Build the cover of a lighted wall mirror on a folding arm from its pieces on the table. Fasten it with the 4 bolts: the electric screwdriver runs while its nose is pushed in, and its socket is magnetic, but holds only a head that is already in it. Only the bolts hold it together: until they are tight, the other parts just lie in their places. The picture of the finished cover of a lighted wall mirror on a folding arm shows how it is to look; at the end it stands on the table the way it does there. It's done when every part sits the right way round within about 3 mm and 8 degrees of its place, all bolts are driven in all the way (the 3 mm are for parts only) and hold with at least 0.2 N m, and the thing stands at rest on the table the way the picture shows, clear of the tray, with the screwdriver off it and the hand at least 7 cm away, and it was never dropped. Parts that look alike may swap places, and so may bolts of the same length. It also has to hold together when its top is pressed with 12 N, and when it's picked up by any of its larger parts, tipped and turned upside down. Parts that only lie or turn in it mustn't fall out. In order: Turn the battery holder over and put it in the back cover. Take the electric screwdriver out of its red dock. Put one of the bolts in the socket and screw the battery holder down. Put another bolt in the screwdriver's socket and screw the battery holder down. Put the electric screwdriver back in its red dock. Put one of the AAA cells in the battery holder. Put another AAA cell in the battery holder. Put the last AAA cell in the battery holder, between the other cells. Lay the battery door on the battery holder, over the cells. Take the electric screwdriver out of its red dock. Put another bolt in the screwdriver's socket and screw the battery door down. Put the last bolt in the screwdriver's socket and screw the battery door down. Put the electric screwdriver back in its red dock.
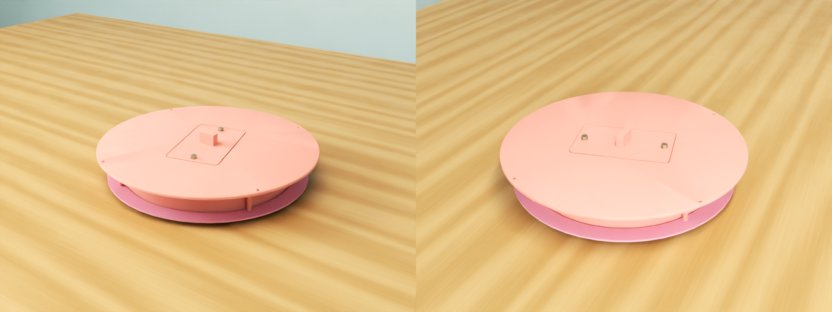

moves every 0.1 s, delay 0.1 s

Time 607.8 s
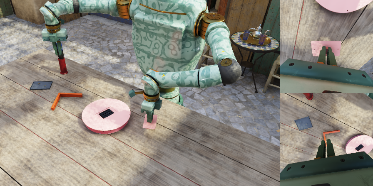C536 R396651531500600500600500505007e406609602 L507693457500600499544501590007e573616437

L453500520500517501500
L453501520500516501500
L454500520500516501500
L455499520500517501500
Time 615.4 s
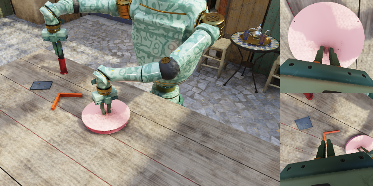C536 R396651531500600500600500505007e406609602 L459701476499600499588501548020e528627461

L500490500
L501485500
L501483501
L500486501
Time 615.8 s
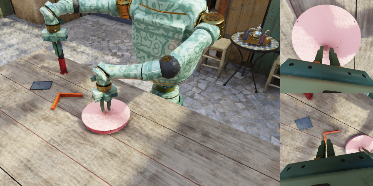C536 R396651531500600500600500505007e406609602 L459695476499600499587501548020e528624459

L500490500
L500495500
hold
hold
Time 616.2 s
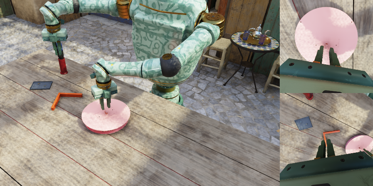C536 R396651531500600500600500505007e406609602 L459692476499600499588501548020e528622458

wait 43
L501498500500498500507
L501492501500493500500
L500484502500486500520
L500474504500477500500
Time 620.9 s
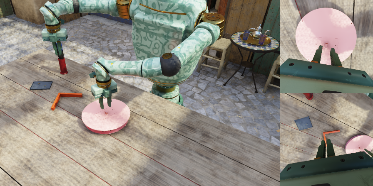C536 R396651531500600500600500505007e406609602 L459690476499600499584501555040e528622458

L501468505500470499516
L501465505500467499500
L501466506500467500500
L502467509500467500500
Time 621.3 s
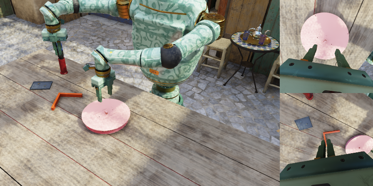C536 R396651531500600500600500505007e406609602 L459676478500600499552501586060e527611457

L504472514501467499500
L505478523501467499500
L507483532500469500505
L509484539500475500500e493471512
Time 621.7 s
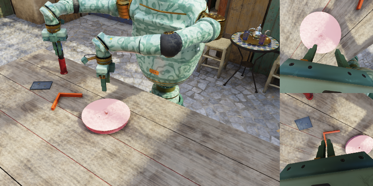C536 R396651531500600500600500505007e406609602 L461665488500600499499501600065e526596458

L511483544500482500497
L511482547500491500500
L511483547
L510484544
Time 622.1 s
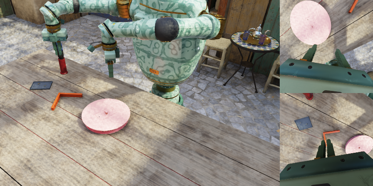C536 R396651531500600500600500505007e406609602 L466658508499600499483501598062e522585465

L509487538
L507490528
L504494516
L502497507
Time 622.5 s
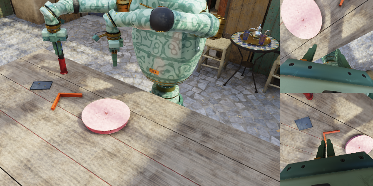C536 R396651531500600500600500505007e406609602 L468653519499600499483501599062e519581471

hold
hold
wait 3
B500498500
B500494500
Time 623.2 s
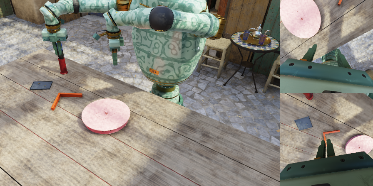C536 R396651531500600500600500505007e406609602 L468653520500600500483500599062e519580472

B500489500
B500483500
B500478500
B500474500
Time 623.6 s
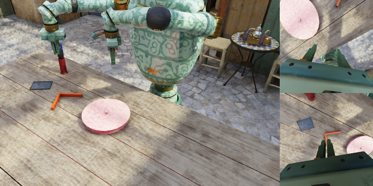C536 R393651533500600500600500505007e402609605 L465653523499600500483500599062e515580474

B499469500
B499465500
B500461500
B500457500
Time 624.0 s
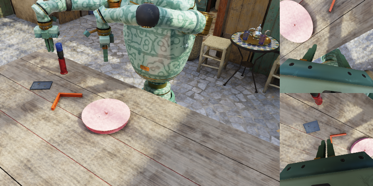C536 R382651541500600500600500505007e392609613 L454653531499600500483500599062e505580482

B499455500
B499452500
B500450500
B500449500
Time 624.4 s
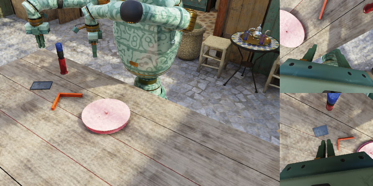C536 R366651552500600500600500505007e376609624 L438653542500600500483500599062e489580493

B499448499
B499448500
B499448500
B499449500
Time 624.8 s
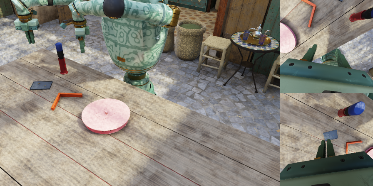C536 R348651566500600500600500505007e358609637 L420653555500600500483500599062e471580506

B500450500
B500452500
B499454500
B499457499
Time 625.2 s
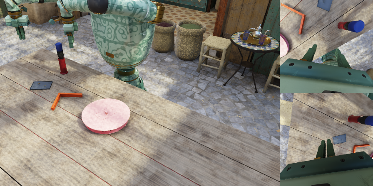C536 R330651578500600500600500505007e340609650 L402653568500600500483500599062e453580519

B500460500
B500464500
B500469500
B500473500
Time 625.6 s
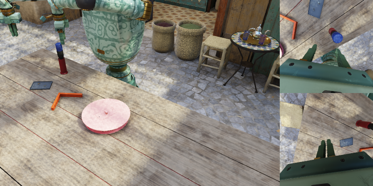C536 R316651589500600500600500505007e326609660 L388653578500600499483500599062e439580529

B499478500
B499482500
B500487500
B500493500
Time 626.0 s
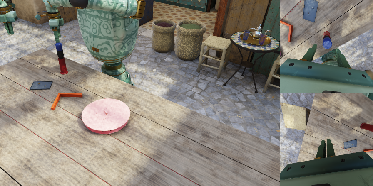C536 R308651595500600500600500505007e318609666 L380653584500600499483500599062e431580535

hold
hold
hold
hold
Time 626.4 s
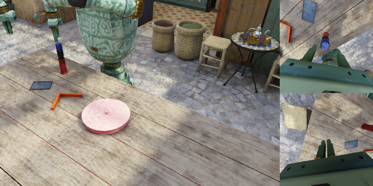C536 R307651595500600500600500505007e316609667 L379653585500600500483500599062e429580536

hold
hold
hold
hold
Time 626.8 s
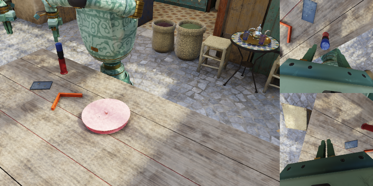C536 R307651595500600500600500505007e316609667 L379653585500600500483500599062e429580536

hold
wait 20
L501501500
L501504499
L501510498
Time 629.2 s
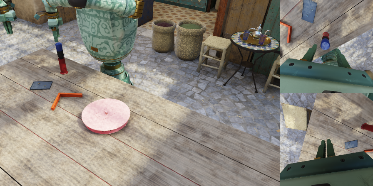C536 R307651595500600500600500505007e316609667 L379654585500600500483500599062e429581536

L501518498
L501524499
L501527500
L501528499
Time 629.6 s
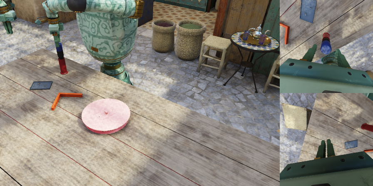C536 R307651595500600500600500505007e316609667 L379662584500600500483500599062e428585535

L501528499
L501527500
L501521500
L501512500
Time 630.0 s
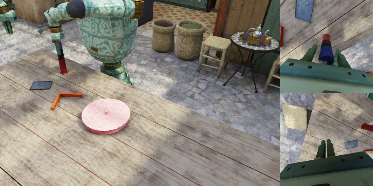C536 R307651595500600500600500505007e316609667 L379674584500600500483500599062e426593535

L500505500
hold
hold
L501499500500500500460
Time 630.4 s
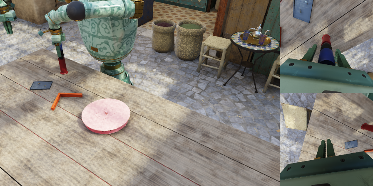C536 R307651595500600500600500505007e316609667 L379676584500600500483500599062e426595535

L501499500500500500460
L501500500500500500460
L500500500500500500463
hold
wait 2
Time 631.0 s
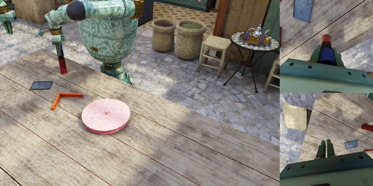C536 R307651595500600500600500505007e316609667 L379676584500600500483500599037e426595535

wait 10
L501495500
L501488500
L500475500
L500464501
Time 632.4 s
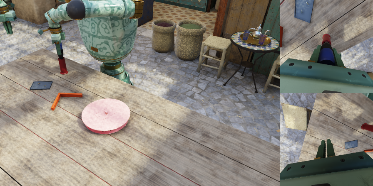C536 R307651595500600500600500505007e316609667 L379673584500600500483500599037e426594535

L501460500
L500460500
L499460500
L499460501
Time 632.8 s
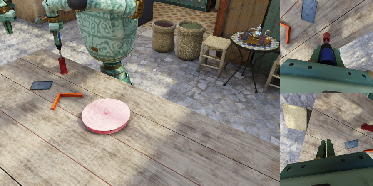C536 R307651595500600500600500505007e316609667 L379654583500600500483500599037e430581535

L500468501
L500479501
L500489500
hold
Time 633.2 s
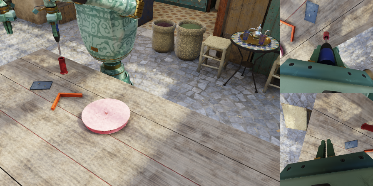C536 R307651595500600500600500505007e316609667 L379645584500600500483500599037e431576536

hold
hold
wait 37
B500505500
B500514500
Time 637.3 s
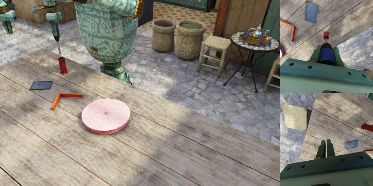C536 R307651595500600500600500505007e317609667 L379645584500600499483501599037e432575536

B500525500
B500536501
B500545501
B501552500
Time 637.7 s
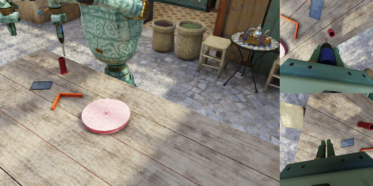C536 R319651586500600500600500505007e329609658 L391645575500600499483501599037e444575527

B501558500
B500563501
B500566501
B501566501
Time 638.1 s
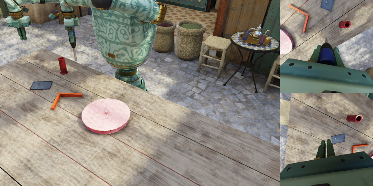C536 R341651571500600500600500505007e351609642 L413645559500600500483500599037e466575512

B501565501
B500562501
B500557501
B500550501
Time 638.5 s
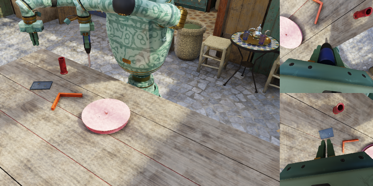C536 R363651555500600500600500505007e372609626 L436645543500600500483500598037e488575496

B500541500
B501531500
B501521500
B500510500
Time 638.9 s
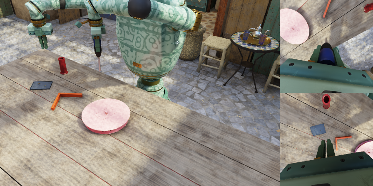C536 R374651547500600500600500505007e382609619 L447645535500600500483500598037e498575489

hold
hold
hold
hold
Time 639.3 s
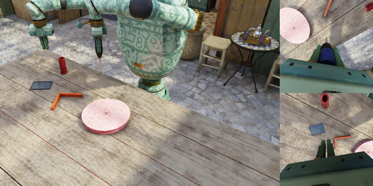C536 R375651546500600500600500505007e384609618 L447645535500600500483500598037e500575488

hold
hold
hold
hold
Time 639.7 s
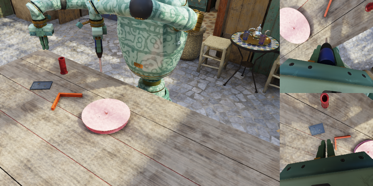C536 R375651546500600500600500505007e384609618 L447645535500600500483500598037e500575488

hold
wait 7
R500501500 L501499499
R498506500 L503499493
R494513499 L505499485
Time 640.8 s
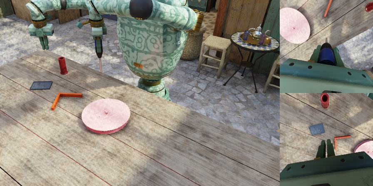C536 R375652546500600500600500505007e384609618 L448645534500600500483500598036e500575488

R488525497 L508500472
R483536497 L512501460
R479543496 L514501453
R477544496 L515501451
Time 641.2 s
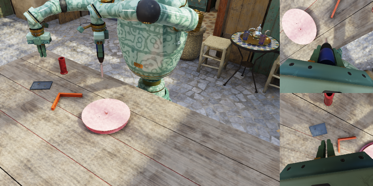C536 R368667545501600500600499505007e384615616 L452646518499600500483500598036e510577476

R476545497 L516501450
R476545498 L516501449
R478544498 L516500448499501500500
R482540499 L515499448
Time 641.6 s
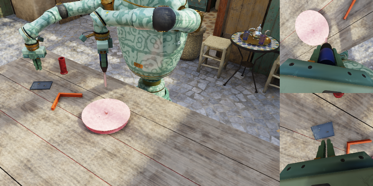C536 R359684544501600501600499505007e385621612 L458646499500600500483500599036e520579467

R489530499500500501500 L515499452
R496518499 L513499458
R500508500 L509499470
L505499482
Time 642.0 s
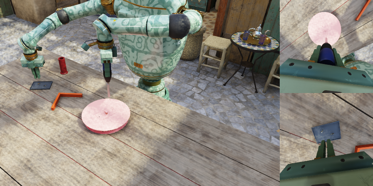C536 R355695543501600501600499506007e386627607 L464647479499600499484501599036e533582460

L502499493
R500499500 L501499498
hold
R500499500
hold
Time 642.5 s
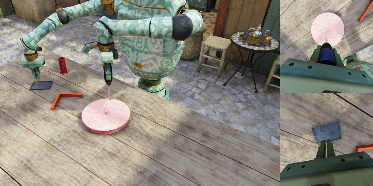C536 R355696543500600501600500505007e386627607 L465647476500600499484501599036e535583459

hold
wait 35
R501500500500502500500
R501501500500508500500
R502503500500516501500
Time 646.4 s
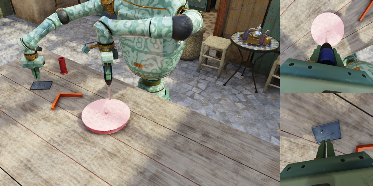C536 R355696543500600501600500503007e386627607 L465647476500600499483501599036e535583459

R502505500500524501500
R503505500500530500500
R503506500499532500500
R503506500499533500500
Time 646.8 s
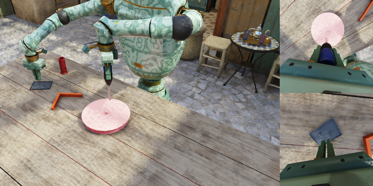C536 R355698542500600501594500465007e386627607 L465647476500600499483501599036e535583459

R503506501500533500500
R504506500500533500500
R504506500500533500500
R503506500500533500500
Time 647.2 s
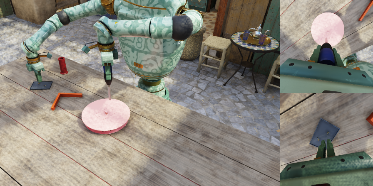C536 R356701542500600500561500421007e386628607 L465647476500600499483501599036e535583459

R502506500500533500500
R502508500500529500500
R501510500500519500500
R500509501500509500500
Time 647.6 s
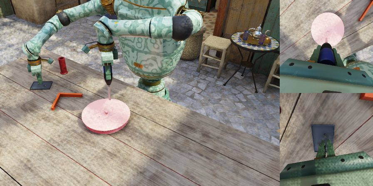C536 R356705542500600501525501403007e387630606 L465647476500600499483501599036e535583459

R500505501
hold
hold
hold
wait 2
